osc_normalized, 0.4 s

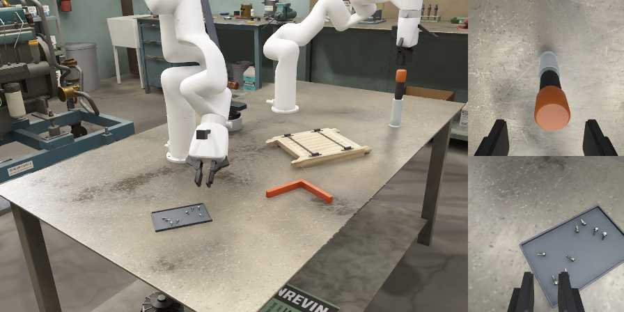R 355 -542 86, 33 -67 -67, -89 -45 0, 20. L 556 384 271, 0 0 -100, -2 -100 0, 62. Camera 1088 -1303 596, -58 71 -39, 78 62 -3

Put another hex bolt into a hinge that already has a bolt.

[-0.025, -0.444, -0.138, -0.275, -0.141, -0.027, 0.54, 0.000, 0.000, 0.000, 0.000, 0.000, 0.000, -0.39]
